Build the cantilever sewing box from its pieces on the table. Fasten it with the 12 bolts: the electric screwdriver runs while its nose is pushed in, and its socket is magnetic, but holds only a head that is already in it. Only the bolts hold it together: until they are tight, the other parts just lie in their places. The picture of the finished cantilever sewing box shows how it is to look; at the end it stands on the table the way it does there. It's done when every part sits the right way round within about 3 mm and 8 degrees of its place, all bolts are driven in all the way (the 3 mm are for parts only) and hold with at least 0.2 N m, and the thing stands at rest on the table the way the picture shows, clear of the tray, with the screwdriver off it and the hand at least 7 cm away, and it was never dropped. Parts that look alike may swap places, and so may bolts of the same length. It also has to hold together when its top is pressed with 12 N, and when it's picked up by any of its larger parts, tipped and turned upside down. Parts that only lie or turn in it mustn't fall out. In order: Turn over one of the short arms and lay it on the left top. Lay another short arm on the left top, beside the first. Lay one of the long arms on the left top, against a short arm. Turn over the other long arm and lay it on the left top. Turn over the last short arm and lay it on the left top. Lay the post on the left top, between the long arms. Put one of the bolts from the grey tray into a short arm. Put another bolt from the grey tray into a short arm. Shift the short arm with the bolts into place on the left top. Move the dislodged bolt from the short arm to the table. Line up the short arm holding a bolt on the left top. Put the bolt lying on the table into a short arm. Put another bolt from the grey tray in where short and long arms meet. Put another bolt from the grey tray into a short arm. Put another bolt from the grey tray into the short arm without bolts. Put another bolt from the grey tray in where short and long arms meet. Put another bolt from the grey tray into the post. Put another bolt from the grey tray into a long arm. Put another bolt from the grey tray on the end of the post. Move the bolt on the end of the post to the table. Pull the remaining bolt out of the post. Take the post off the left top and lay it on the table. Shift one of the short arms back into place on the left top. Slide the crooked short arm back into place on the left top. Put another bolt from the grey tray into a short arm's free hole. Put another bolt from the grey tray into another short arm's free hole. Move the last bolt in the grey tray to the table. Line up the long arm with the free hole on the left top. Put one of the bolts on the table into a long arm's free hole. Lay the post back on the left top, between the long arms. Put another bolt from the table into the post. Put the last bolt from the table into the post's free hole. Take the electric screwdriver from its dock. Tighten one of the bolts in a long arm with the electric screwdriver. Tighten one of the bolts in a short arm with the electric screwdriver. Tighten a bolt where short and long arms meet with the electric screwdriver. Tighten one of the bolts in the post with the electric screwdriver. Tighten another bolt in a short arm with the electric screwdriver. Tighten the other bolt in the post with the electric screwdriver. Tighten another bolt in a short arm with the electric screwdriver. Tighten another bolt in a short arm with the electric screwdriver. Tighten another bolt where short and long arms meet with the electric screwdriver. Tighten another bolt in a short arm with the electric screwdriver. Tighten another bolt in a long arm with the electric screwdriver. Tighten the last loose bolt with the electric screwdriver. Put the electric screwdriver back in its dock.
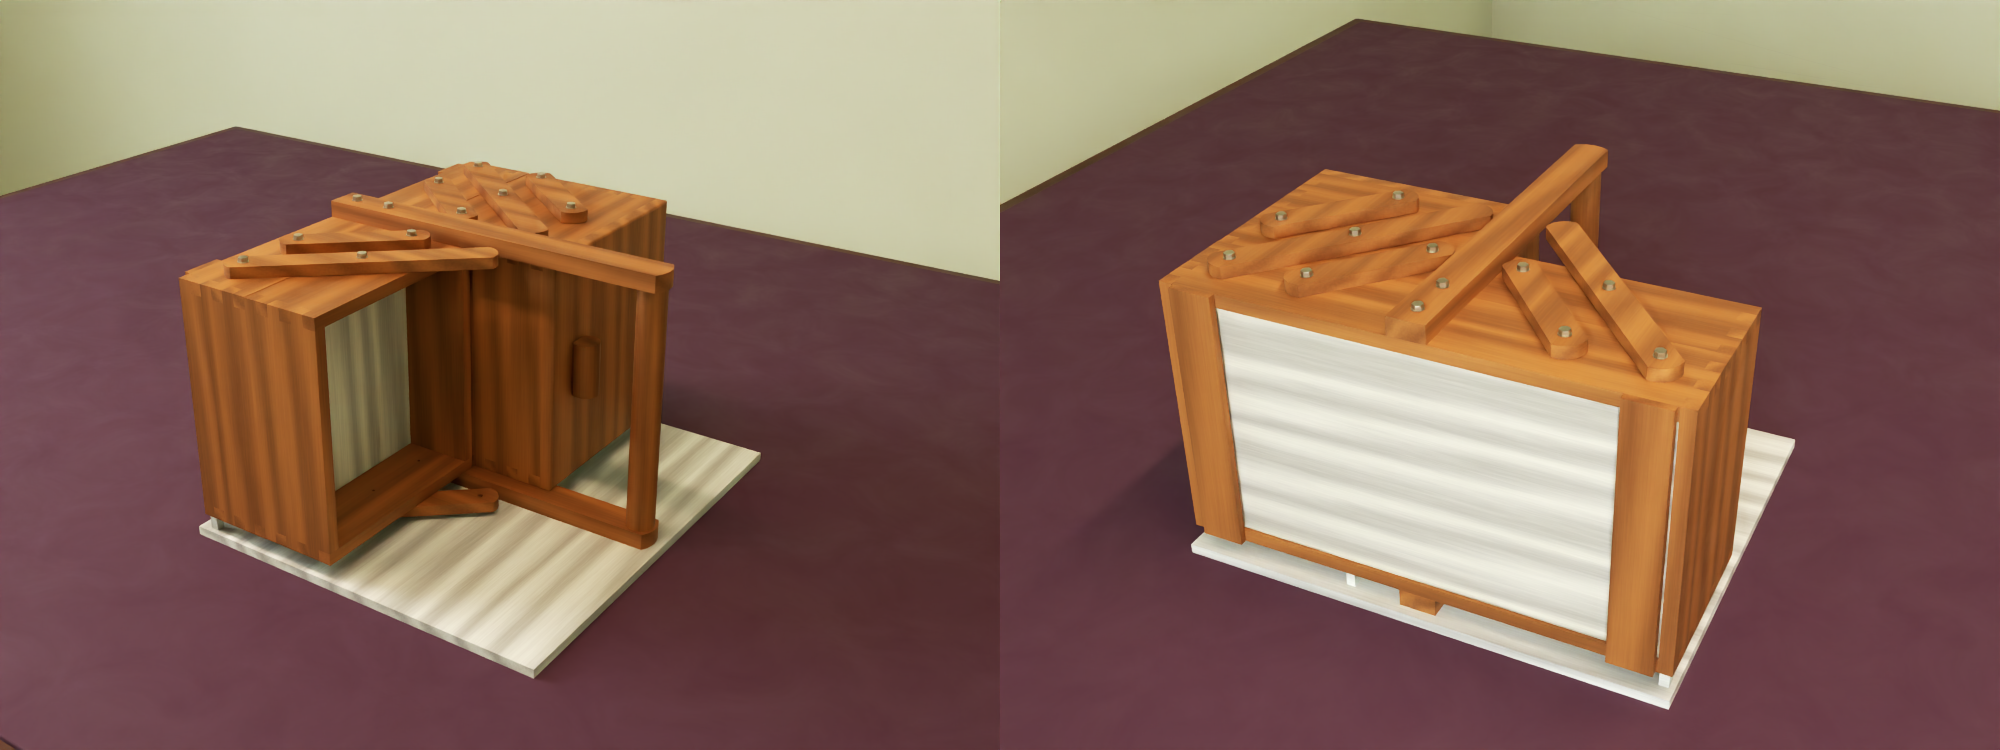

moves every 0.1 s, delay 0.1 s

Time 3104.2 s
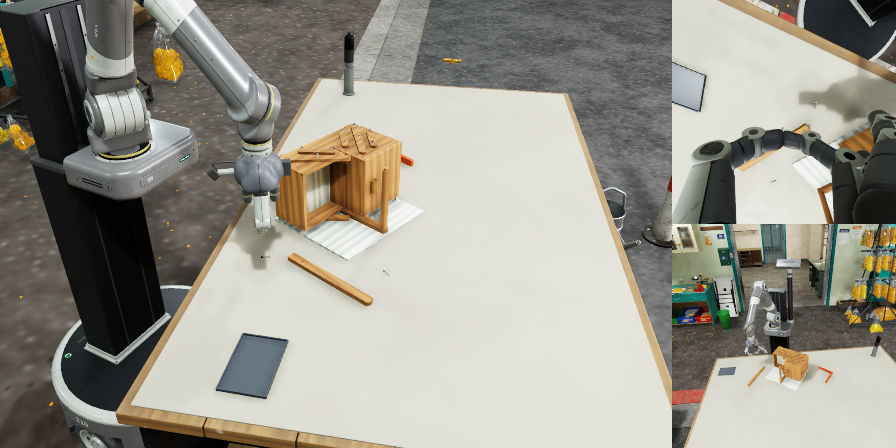C533 R461680519499600501486499599000t500489657i530612666m500506659r470613666e395551558

R498531483503499500500
R496532484503500500500
R497530485502500500500
R498527487502500500500
R498524492
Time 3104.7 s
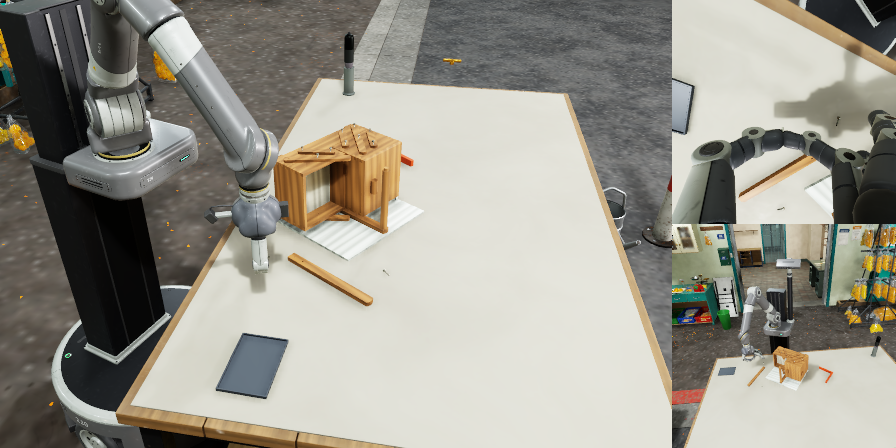C533 R460698510498600507485493599000t500489657i530612666m500506659r470613666e402560543

R499520495
R499514499500500500500
R499508500
R499504499
hold
